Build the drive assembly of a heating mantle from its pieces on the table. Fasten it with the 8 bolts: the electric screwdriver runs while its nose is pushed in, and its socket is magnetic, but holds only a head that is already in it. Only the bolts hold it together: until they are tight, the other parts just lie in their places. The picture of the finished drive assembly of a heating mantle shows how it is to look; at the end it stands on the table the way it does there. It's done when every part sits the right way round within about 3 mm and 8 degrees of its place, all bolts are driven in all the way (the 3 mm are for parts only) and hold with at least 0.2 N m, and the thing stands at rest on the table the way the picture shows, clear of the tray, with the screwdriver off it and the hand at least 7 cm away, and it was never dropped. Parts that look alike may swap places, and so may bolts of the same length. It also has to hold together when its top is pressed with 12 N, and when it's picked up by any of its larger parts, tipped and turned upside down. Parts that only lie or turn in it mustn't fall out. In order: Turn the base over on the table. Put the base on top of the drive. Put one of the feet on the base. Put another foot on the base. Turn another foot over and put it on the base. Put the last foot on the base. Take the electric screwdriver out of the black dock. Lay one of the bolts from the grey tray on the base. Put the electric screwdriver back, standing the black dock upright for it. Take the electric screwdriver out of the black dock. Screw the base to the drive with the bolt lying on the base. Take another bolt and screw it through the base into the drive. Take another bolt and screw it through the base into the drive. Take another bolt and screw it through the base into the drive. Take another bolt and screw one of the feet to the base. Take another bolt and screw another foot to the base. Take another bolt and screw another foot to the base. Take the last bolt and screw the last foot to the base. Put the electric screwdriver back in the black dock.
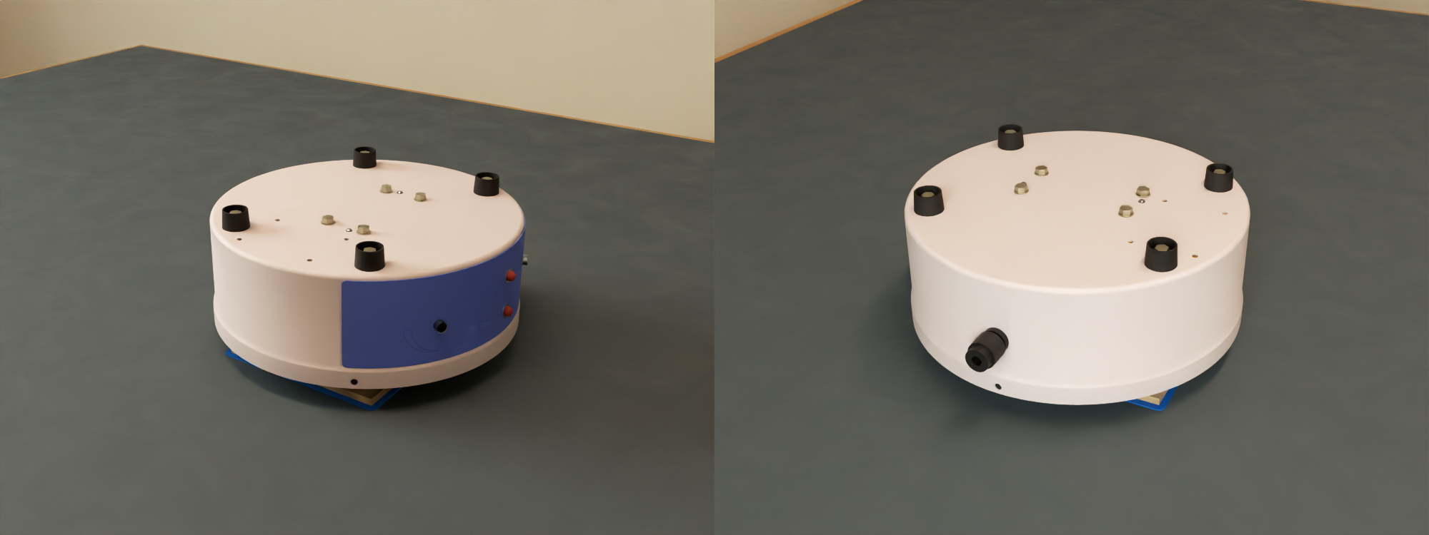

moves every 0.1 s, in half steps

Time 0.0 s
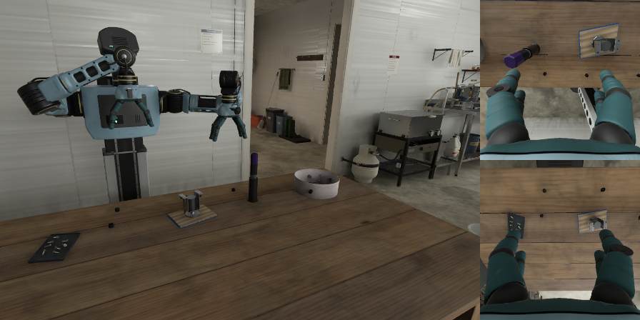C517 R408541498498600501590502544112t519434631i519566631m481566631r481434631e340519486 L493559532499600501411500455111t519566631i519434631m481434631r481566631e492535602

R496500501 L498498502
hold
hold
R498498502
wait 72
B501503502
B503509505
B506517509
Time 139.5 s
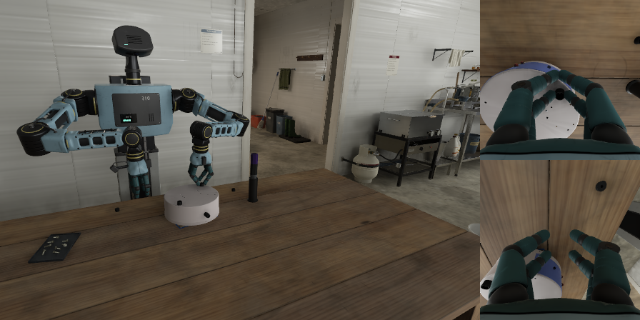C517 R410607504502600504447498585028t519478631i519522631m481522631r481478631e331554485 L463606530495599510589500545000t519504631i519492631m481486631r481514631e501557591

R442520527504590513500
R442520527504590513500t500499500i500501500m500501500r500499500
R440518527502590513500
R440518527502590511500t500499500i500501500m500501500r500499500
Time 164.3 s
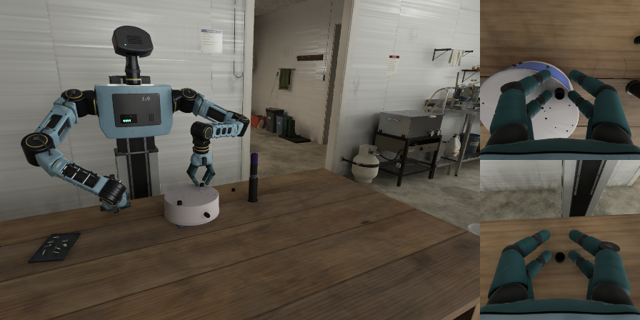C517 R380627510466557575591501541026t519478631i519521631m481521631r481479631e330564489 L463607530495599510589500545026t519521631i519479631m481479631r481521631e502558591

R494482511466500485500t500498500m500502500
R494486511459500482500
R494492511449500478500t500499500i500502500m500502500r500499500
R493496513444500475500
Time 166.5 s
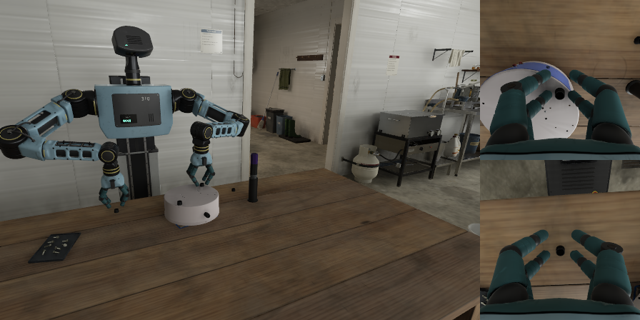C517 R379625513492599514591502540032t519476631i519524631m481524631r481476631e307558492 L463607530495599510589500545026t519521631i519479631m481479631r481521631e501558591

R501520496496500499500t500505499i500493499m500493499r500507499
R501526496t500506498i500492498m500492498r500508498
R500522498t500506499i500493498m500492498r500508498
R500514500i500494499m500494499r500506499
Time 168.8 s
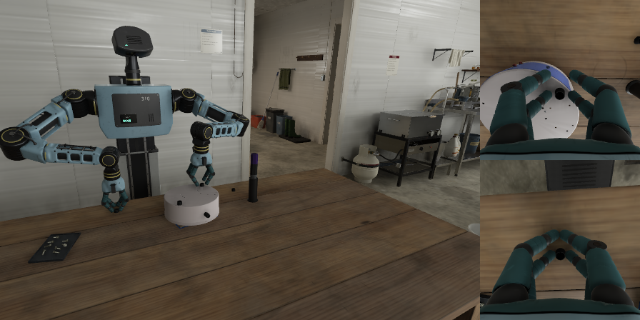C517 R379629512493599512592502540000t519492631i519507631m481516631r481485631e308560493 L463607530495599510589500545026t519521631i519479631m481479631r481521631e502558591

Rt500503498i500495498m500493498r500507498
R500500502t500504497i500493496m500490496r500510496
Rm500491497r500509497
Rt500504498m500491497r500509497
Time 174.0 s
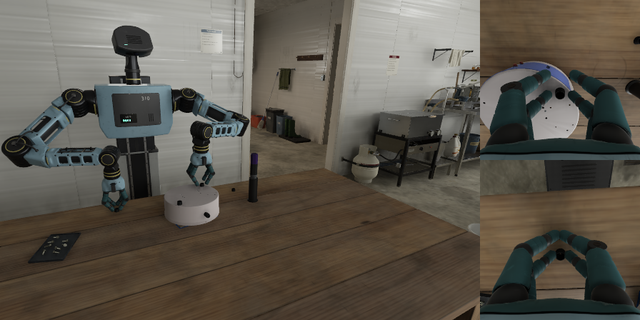C517 R379629512493599512591502541000t519493630i519506630m481515631r481487631e306569500 L463606530495599510589500545026t519521631i519479631m481479631r481521631e501557591

R525448495499464496500 L500470502
R543440490497440493500 L499468504
R560436487498424491500 L508478514500504500500
R570436487496416491500 L519494528500508500500
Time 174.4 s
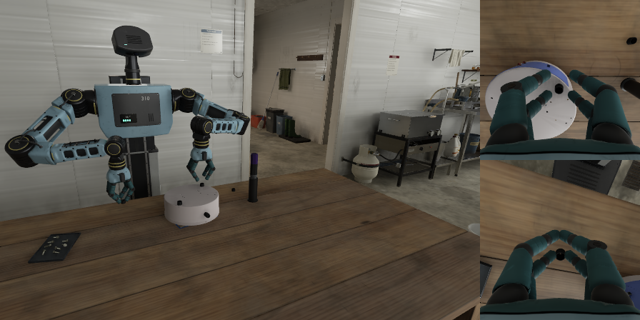C517 R388617510494599508571499571000t519493630i519506630m481515631r481487631e312567495 L464601531495599510590500544026t519521631i519479631m481479631r481521631e502556592

R574436484495414493500 L537506548500516500500
R577436482495412493500 L549512564500522500500
R571444479495412493500 L559514575500526500500
R565454480495412493500 L564520580500528500500t500501500i500499500m500499500r500501500
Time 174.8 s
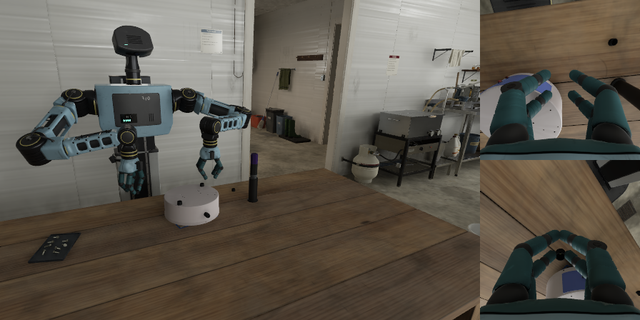C517 R402607507495600503524499597000t519493630i519506630m481515631r481487631e327563490 L473604542496599510595501532026t519521631i519479631m481479631r481521631e505550604

R554468482495414495500 L568526580500528500500
R546476483494414497500 L567532582500528500500t500502500i500498500m500498500r500502500
R540482483494414497500 L566536582500528500500m500498500
R540484483494412497500 L562538581500528498500t500502500i500498500m500497500r500502500
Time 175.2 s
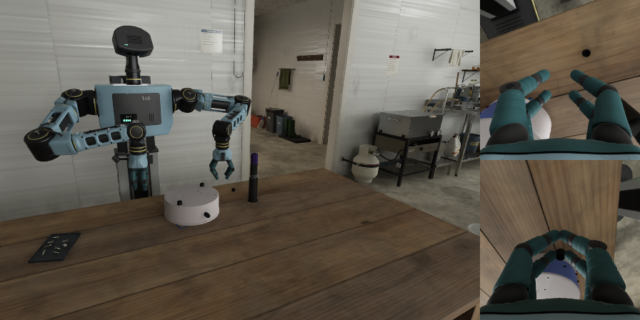C517 R411602505497600498471501596000t519493630i519506630m481515631r481487631e336559487 L485610557497599510599501515029t519523632i519477631m481478631r481523631e504538621

R544486484494412497500 L558540579500528498500
R548490485494412499500 L557540574500526498500t500502500i500498500m500498500r500502500
R550492485492412500500 L551544565502524500500
R551494488492412500500 L540544555502518500500
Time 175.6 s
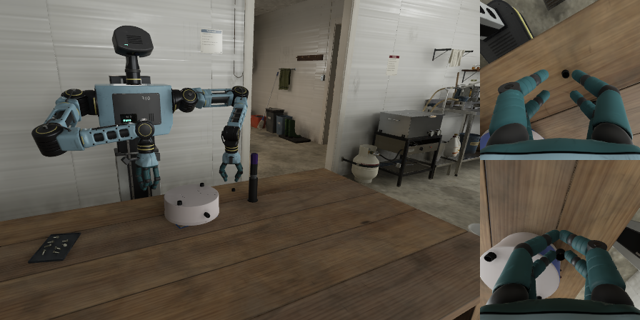C517 R419601503499600493426504567000t519493630i519506630m481514631r481487631e344554486 L496618569499599510600501499033t519525632i519475631m481475631r481525631e502528630

R553492490491412502500 L526542536500512500500
R554492492493414503500 L512536521
R551492498493414505500 L504524509
R549496499493416505500 L499510504500500498500
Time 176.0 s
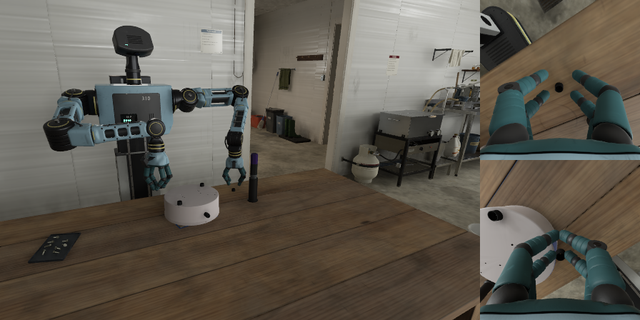C517 R428600502501599489402503519000t519493630i519506630m481514631r481487631e353549487 L499624573500599510600501495034t519525632i519475631m481475631r481525631e501527630

R543504500493430503500
R539514499494448501500
R531524498496470499500
R525528499498486500500
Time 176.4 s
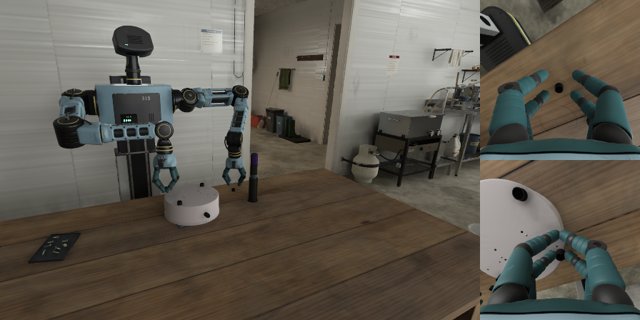C517 R435603501502599487401501489000t519493630i519506630m481514631r481487631e359548489 L499624573500599511600500495034t519525632i519475631m481475631r481525631e501528630

R512522500
hold
R498502502
hold
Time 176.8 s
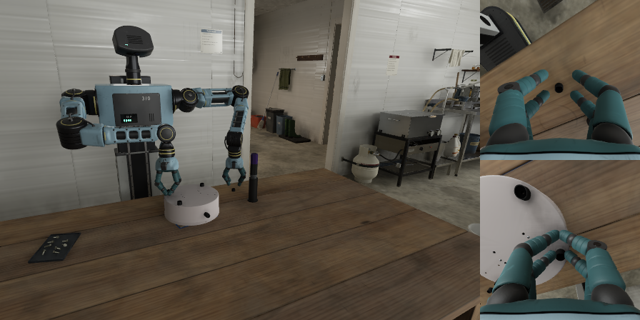C517 R436605502503599487401501488000t519493630i519506630m481514631r481487631e361549490 L499624573500599511600500495034t519525632i519475631m481475631r481525631e501528630

hold
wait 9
R497500495
R498500489
R498502489
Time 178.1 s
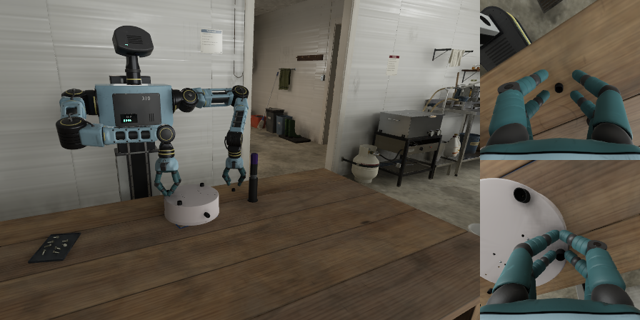C517 R436605500503599487401501489000t519493630i519506630m481514631r481487631e361549490 L499624573500599511600500495034t519525632i519475631m481475631r481525631e501528630

R497502493
hold
hold
Rt500500499i500499499m500495498r500505498
Rt500492500i500508500m500501499r500498499
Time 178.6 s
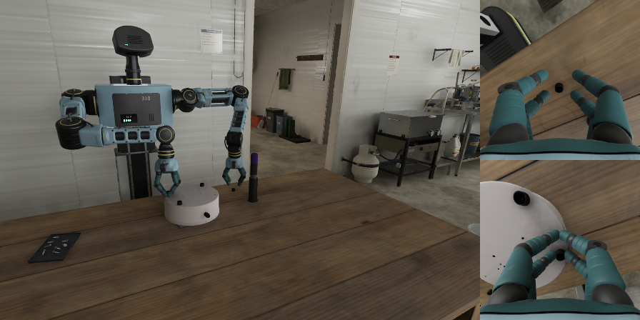C517 R436606500503599487401501488000t519493630i519506630m481514631r481487631e361549490 L499624573500599511600500495034t519525632i519475631m481475631r481525631e501528630

Rt500487501i500513501m500505500r500494500
Ri500513501m500505500r500494500
Rm500505501
Rm500502500
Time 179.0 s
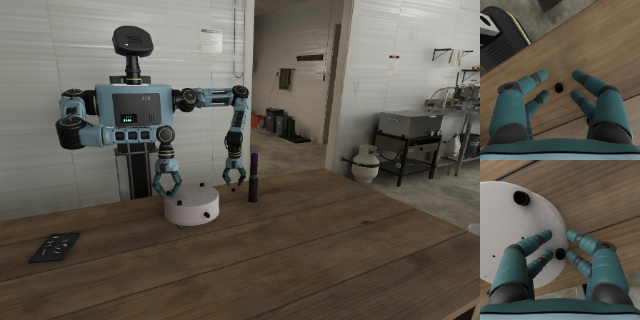C517 R436606500503599487401501488021t519481631i519518631m481519631r481481631e361549490 L499624573500599511600500495034t519525632i519475631m481475631r481525631e501528630

Rm500501500
Rt500499500i500502500m500501500r500499500
Rr500499500
Rt500499500
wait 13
L498502500t500498500i500502500m500501500r500499500
L496516499t500495498i500507498m500506498r500494498
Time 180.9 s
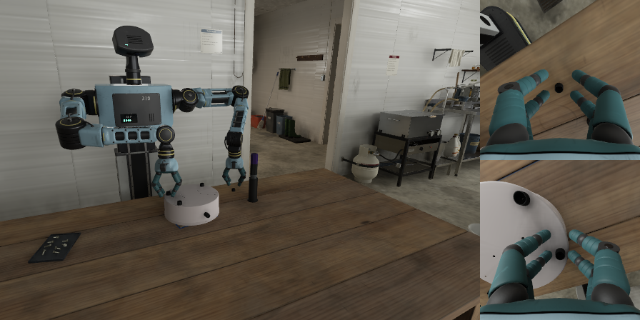C517 R436606500503599487401501488026t519479631i519521631m481521631r481479631e361549490 L499624573500599510600500495032t519524632i519476631m481476631r481525631e501528630

R498500502 L494530499t500494498i500508498m500507498r500493498
L496534499t500494498i500508497m500508498r500492498
L496526499i500506498m500506499r500494499
L498514502t500497500i500505499m500505499r500495499
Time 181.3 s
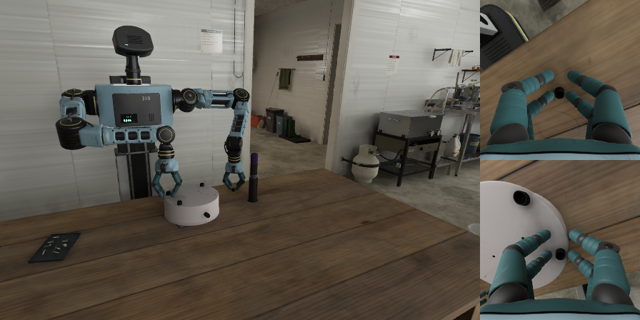C517 R436606500503599487401501488026t519479631i519521631m481521631r481479631e361549490 L498630573500599511600501495017t519518629i519484629m481484629r481517629e502531628

Lt500498500
L498502502t500497500i500503500m500503500r500497500
Lt500503502i500494503m500494503r500505503
Lm500493503r500506503
Lt500504501i500494502m500493502r500506502
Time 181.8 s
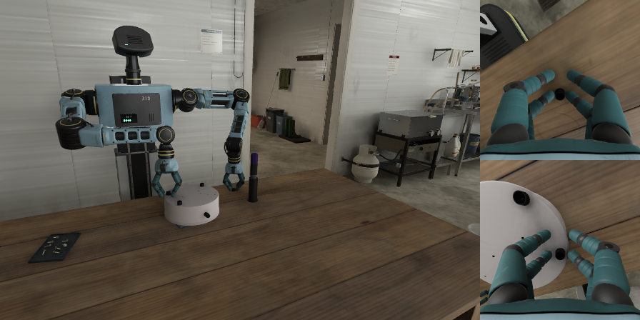C517 R436606500503599487401501488026t519479631i519521631m481521631r481479631e361549490 L498630573500599511600500495016t519517630i519485630m481483630r481517630e502532628

hold
Lm500496501r500505501
hold
L498500502t500495500i500505500m500503501r500497501
Lm500504500r500496500
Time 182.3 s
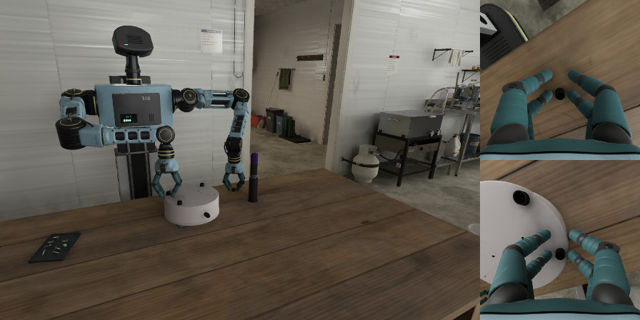C517 R436606500503599487401501488026t519479631i519521631m481521631r481479631e361549490 L498630573500599510600500495019t519518631i519482631m481480631r481519631e502532628

L498498502i500505500m500505500r500495500
Lt500495500i500505500m500506499r500494499
Lt500495500i500505500m500506500r500494500
Li500505500m500505500r500495500
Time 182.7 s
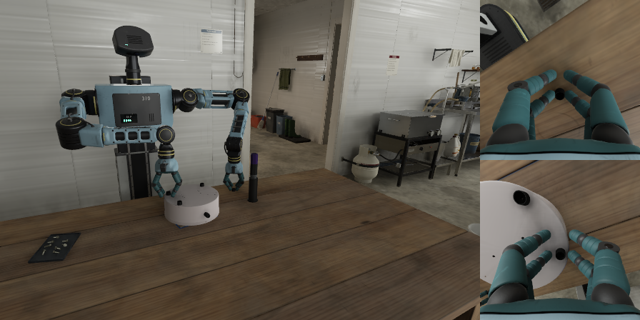C517 R436606500503599487401501488026t519479631i519521631m481521631r481479631e361549490 L498630573500599510600500495007t519512631i519488631m481485632r481515632e502531628

Lt500495500i500505500m500500499r500500499
Lt500495500i500505500m500500499r500500499
Lt500495500i500505500
Lt500499500i500501500m500502500r500498500
Lt500498498i500505497m500507498r500493498
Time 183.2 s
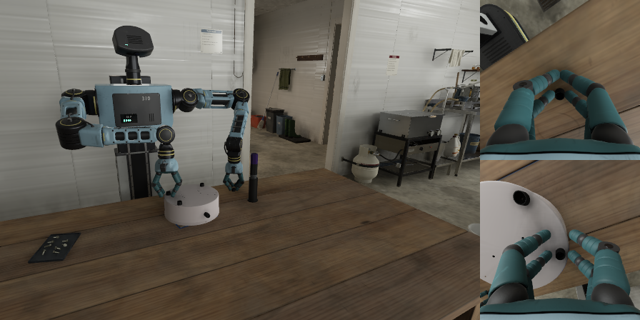C517 R436606500503599487401501488026t519479631i519521631m481521631r481479631e361549490 L498630573500599511600500495000t519507631i519493631m481484631r481515631e502531628

Lt500496498i500507496m500510497r500491497
L498500500t500495498i500508496m500510497r500490497
hold
Lm500509497
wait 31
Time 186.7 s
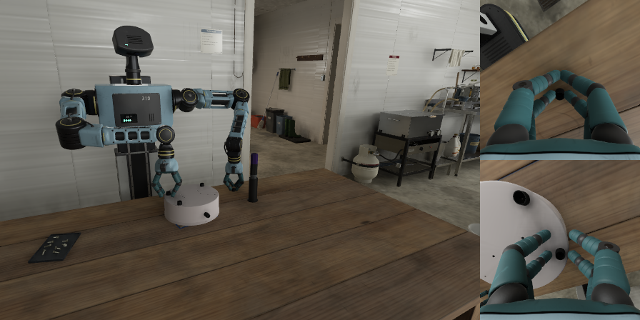C517 R436606500503599487401501488026t519479631i519521631m481521631r481479631e361549490 L498630573500599510600500495000t519506630i519494630m481486631r481514631e502532628

R498492502 L496486497
R498482502 L494468491500498500500
R498470502 L486450469500494500500
R498464500 L476440444500490500500
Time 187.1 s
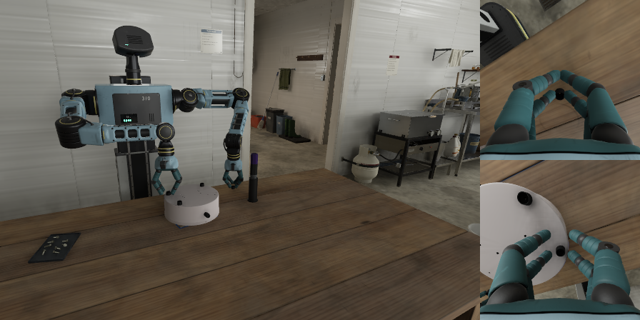C517 R436603500503599487401501488026t519479631i519521631m481521631r481479631e361548489 L497626571500599510600500496000t519506630i519494630m481486631r481514631e502531629

R487470493500506500500 L471436421500486500500
R472484484502516498500 L471436409500484500500
R449496468502530498500 L470436404500482500500
R428500453505542497500 L470434402500482500500
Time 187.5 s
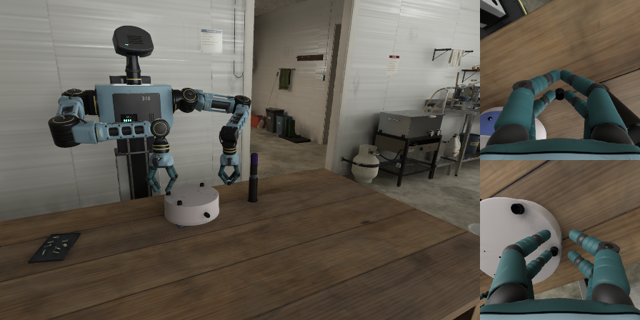C517 R431600496502599487400502500026t519479631i519521631m481521631r481479631e357547487 L492613554499599510600501507000t519506630i519494630m481486631r481514631e504539621

R411502442504550499500 L467438400500480500500
R402504438504554499500 L466444393500476500500
R402504436504556499500 L464454391500470500500
R404502437504558499500t500499500m500501500r500499500 L463464389498466498500
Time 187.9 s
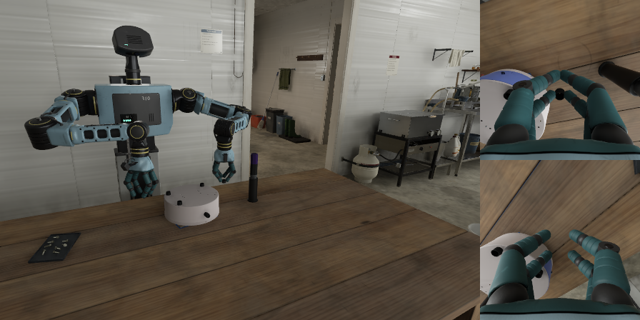C517 R415600485500599489406504533026t519479631i519521631m481521631r481479631e341548484 L486604535496599510597501523000t519506630i519494630m481486631r481514631e505550605

R404500438504560499500 L462472391498464498500
R400498438502560500500t500498500i500502500m500502500r500498500 L464480393498466498500
R400500438502558500500 L467494406500470500500
R400502436502558500500t500498500i500502500m500502500r500498500 L475510420500478500500
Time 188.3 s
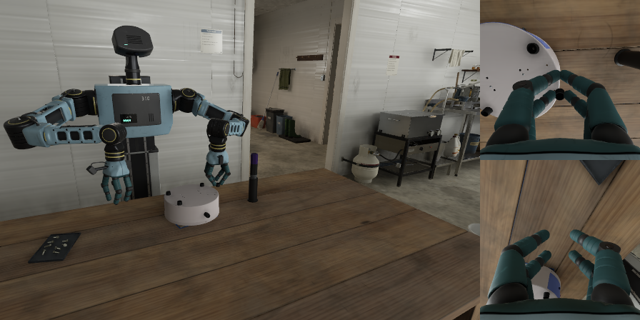C517 R399600473498600492424504564029t519477631i519523631m481522631r481477631e324547484 L480601516495599510591501542000t519506630i519494630m481486631r481514631e501556585

R402502438502558500500 L483524442498486500500
R404498438502558502500t500498500i500502500m500502500r500498500 L489530463
R404498438502558502500m500502500 L493524482
R402498440502558502500t500498500i500503500m500503500r500498500
